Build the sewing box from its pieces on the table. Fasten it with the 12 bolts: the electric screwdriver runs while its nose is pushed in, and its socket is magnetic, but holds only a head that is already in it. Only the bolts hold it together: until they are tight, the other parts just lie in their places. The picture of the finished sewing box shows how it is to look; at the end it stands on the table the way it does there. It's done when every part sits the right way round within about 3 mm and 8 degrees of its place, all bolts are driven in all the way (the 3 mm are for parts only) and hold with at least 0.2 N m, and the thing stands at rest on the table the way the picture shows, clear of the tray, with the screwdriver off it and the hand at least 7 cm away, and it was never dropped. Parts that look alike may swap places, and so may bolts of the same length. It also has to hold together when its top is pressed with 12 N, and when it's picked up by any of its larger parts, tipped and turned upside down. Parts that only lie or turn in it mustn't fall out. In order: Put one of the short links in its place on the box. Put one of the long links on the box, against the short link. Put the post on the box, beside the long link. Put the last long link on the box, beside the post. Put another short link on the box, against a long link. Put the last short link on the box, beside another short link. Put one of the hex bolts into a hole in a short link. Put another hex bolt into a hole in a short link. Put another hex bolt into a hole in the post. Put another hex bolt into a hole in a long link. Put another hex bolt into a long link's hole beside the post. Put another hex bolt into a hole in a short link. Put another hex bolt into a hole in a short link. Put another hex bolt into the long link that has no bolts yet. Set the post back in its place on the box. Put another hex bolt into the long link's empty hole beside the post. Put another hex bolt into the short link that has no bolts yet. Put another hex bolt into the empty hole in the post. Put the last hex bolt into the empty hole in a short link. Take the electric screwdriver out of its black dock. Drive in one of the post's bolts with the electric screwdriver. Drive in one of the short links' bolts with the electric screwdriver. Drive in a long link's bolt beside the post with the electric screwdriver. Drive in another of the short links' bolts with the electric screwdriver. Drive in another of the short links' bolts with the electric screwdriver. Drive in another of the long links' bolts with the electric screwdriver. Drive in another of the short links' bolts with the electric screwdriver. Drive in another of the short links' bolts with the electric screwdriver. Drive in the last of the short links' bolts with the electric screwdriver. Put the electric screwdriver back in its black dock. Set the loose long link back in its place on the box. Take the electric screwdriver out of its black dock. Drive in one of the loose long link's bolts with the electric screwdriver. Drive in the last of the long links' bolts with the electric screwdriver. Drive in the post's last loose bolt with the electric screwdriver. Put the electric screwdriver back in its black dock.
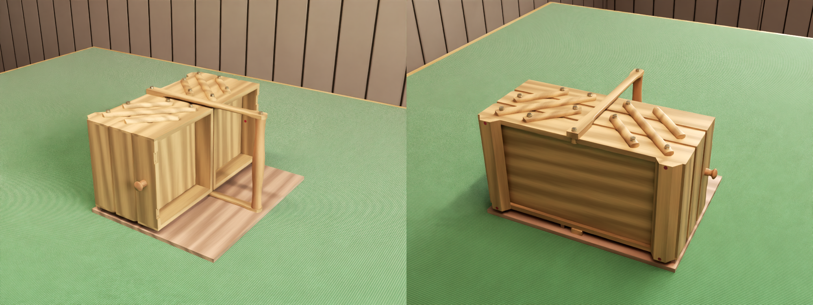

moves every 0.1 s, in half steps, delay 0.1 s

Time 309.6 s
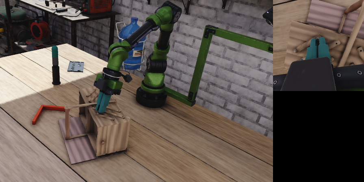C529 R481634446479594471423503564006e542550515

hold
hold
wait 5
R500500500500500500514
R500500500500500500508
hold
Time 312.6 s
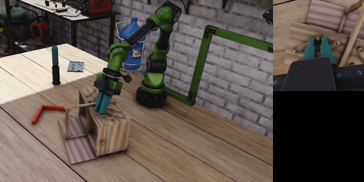C529 R481634446479594471423503564014e542550515

hold
hold
hold
hold
hold
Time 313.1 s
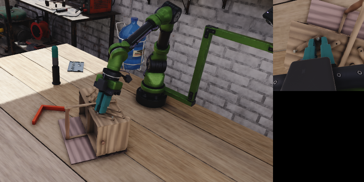C529 R481634446479594471423503564014e542550515

hold
hold
hold
hold
hold
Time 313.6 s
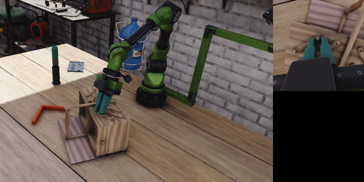C529 R481634446479594471423503564014e542550515

hold
hold
hold
hold
hold
